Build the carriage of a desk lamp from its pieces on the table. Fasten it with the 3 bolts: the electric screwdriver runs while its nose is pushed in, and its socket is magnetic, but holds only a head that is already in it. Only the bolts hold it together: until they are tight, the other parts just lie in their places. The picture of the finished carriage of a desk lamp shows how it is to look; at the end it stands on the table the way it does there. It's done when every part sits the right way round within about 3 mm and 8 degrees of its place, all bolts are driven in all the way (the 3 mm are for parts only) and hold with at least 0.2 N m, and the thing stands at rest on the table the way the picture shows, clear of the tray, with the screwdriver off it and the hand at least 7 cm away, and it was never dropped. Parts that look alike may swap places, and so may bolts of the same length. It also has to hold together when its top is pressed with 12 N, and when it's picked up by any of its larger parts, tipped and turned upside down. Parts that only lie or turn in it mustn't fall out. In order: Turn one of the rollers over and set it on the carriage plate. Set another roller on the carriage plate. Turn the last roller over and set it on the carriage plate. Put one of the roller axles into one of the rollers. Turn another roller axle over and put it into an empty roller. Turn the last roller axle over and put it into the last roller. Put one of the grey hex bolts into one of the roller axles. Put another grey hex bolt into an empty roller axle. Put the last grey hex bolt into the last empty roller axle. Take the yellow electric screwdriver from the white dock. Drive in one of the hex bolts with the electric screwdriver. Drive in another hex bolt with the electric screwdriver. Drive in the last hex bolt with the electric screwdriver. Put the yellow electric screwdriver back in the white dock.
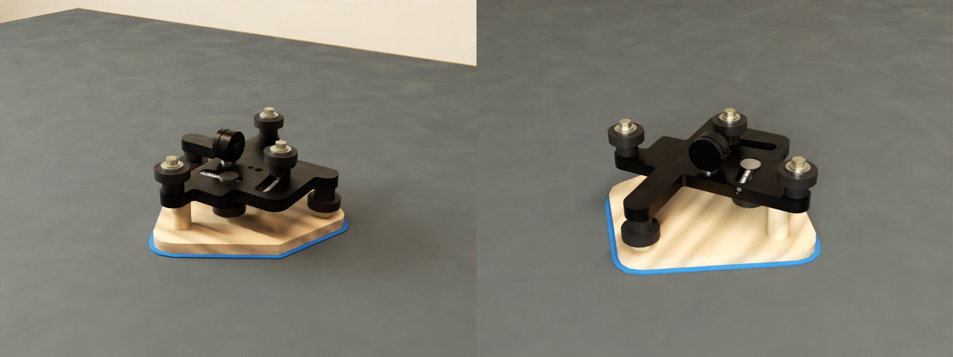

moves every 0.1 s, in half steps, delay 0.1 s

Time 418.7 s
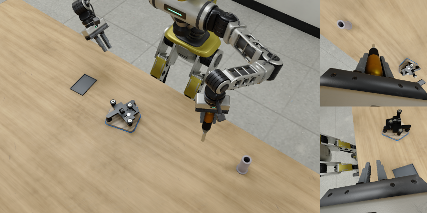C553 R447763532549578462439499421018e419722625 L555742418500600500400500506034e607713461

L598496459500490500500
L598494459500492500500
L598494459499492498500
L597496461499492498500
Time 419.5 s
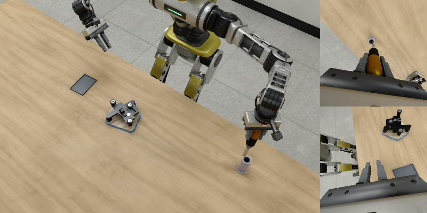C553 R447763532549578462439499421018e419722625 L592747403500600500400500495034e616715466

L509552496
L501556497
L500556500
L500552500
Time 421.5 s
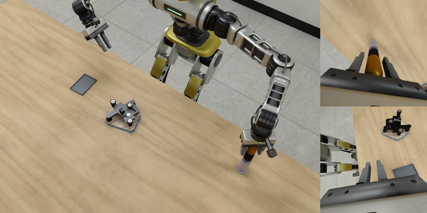C553 R447763532549578462439499421018e419722625 L593769402501600499400501494054e620721469

L500500500
L500492500
L500480500
L500460500e497484497
Re500502500 L500444500
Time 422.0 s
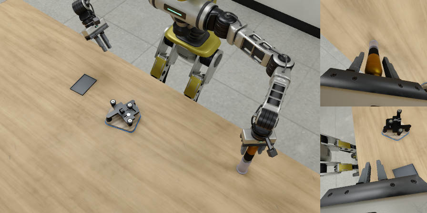C553 R447763532549578462439499421018e419721625 L593766402501600499400501494054e620719469

L500434500e492482495
Re500506500 L501432502
L505430507e493478498
L513436517
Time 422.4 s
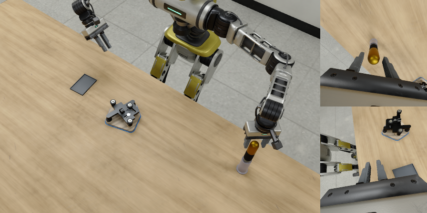C553 R447763532549578462439499421018e419722625 L593752403501600499400500494054e618716468

L522442530
L533456541
L530470540
L521480528e522498519
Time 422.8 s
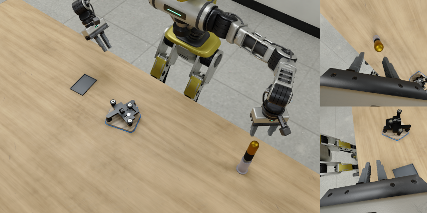C553 R447763532549578462439499421018e419722625 L598741410501600499400500494054e624715472

L510492515
L504498505
hold
hold
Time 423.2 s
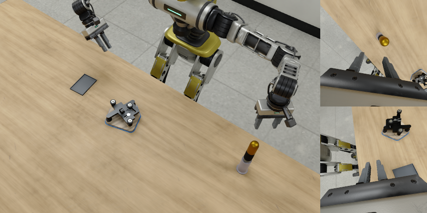C553 R447763532549578462439499421018e419722625 L600739412501600499400501494054e625715473

hold
hold
hold
hold
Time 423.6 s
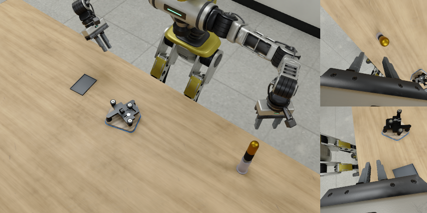C553 R447763532549578462439499421018e419722625 L600739412501600499400501494054e625715473

hold
hold
hold
hold
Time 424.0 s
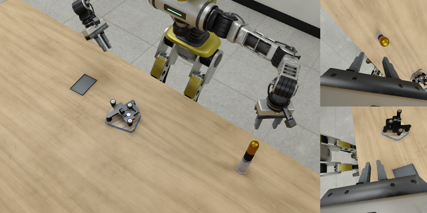C553 R447763532549578462439499421018e419722625 L600739412501600499400501494054e625715473

done
